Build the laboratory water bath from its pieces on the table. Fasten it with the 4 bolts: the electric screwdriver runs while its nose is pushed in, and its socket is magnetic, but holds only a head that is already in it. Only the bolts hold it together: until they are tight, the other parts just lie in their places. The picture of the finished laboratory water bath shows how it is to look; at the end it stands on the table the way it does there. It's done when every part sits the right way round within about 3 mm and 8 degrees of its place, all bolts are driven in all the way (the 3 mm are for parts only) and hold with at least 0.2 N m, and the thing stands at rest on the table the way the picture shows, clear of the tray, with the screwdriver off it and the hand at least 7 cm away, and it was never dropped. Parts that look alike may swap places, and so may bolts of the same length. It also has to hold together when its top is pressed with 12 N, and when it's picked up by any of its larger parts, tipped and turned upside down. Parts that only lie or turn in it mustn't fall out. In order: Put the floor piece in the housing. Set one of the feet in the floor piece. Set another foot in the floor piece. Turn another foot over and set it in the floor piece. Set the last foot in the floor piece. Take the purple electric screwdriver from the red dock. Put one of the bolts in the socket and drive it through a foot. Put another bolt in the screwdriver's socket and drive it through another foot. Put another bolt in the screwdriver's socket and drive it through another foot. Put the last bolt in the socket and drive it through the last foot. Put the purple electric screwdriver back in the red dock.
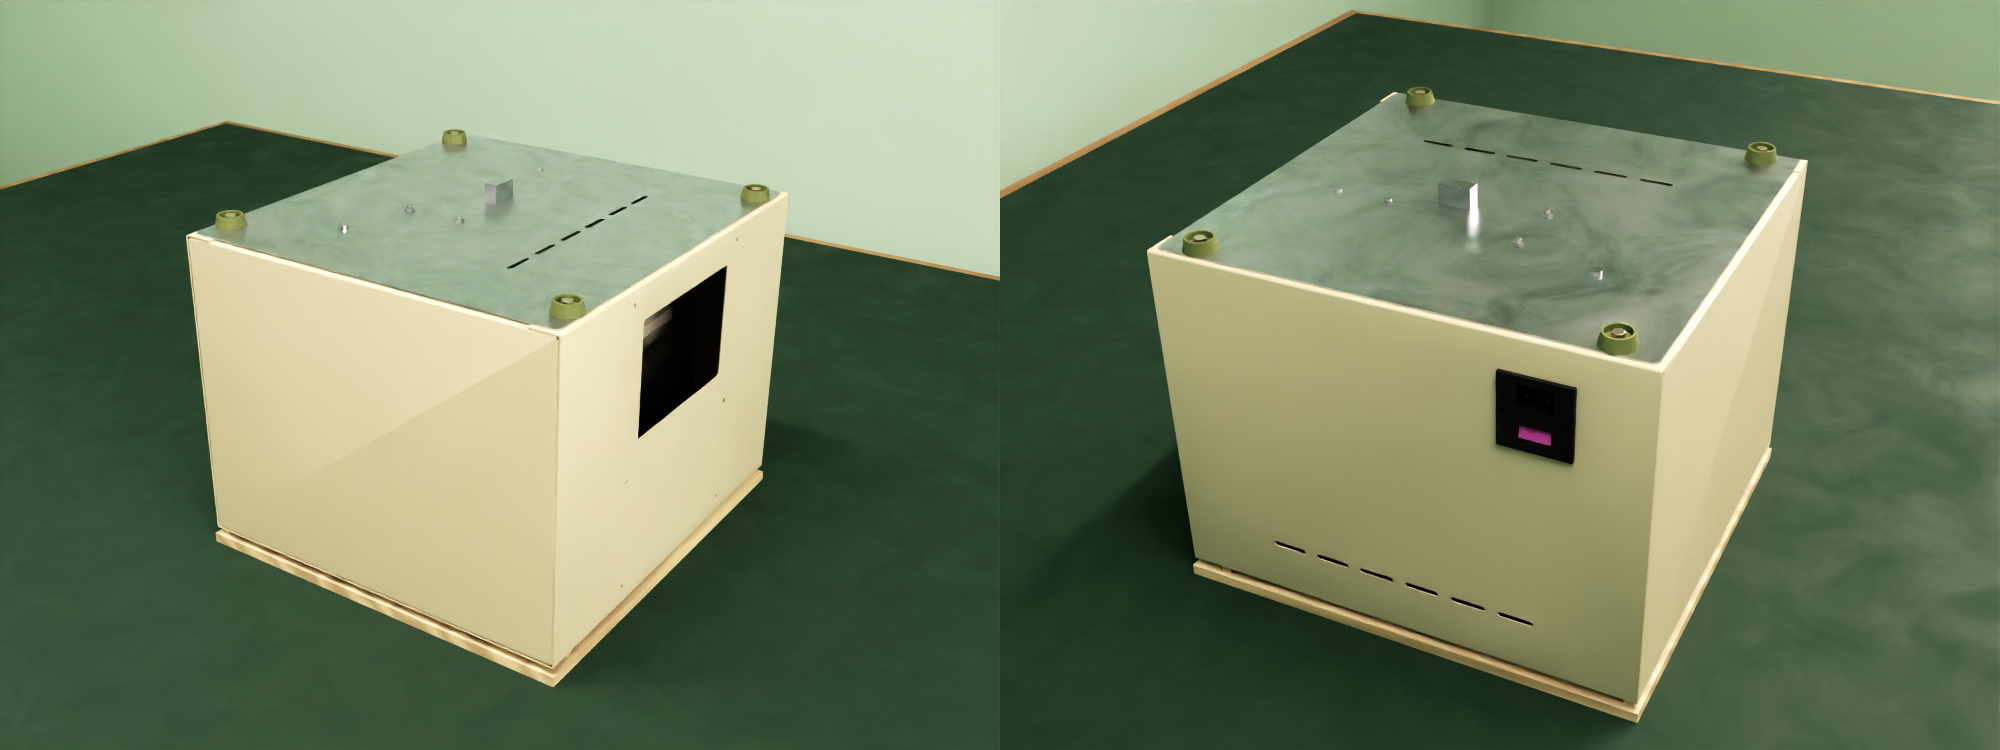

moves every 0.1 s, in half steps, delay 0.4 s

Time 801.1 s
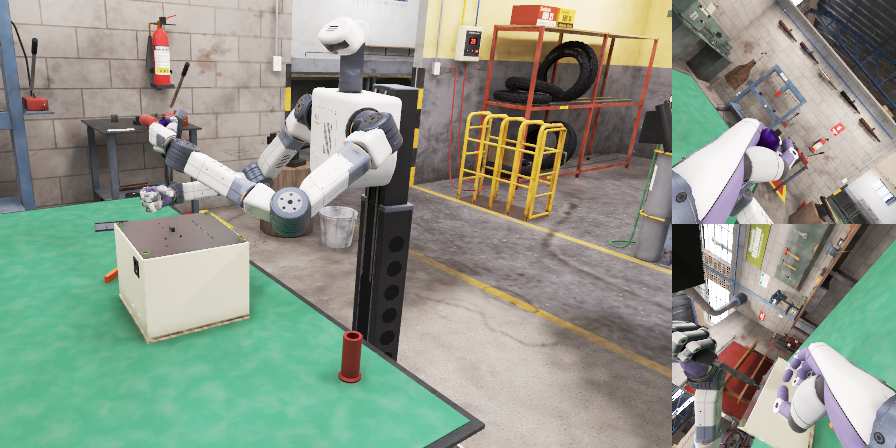C519 R378614627559480422420497440000t518536607i518558608m506543574r490540566l479539560e436625727 L388564634514491599599511487000t535436603i520463569m505464568r491468564l478470562e478600556

hold
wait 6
Lm500490489
hold
Ll500489484
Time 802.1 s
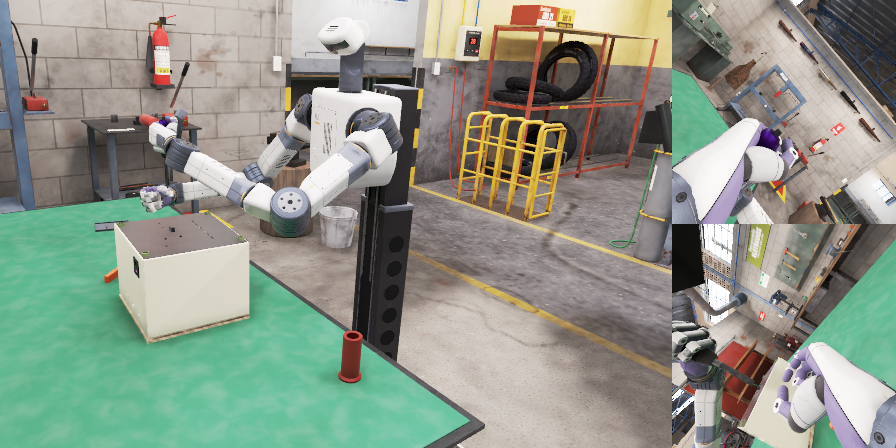C519 R378614627559480422420497440000t518536607i518558608m506543574r490540566l479539560e436625727 L388564634514491599599511487000t535436603i520463569m505464568r491468564l478470562e478600556

hold
Lr498489488
hold
hold
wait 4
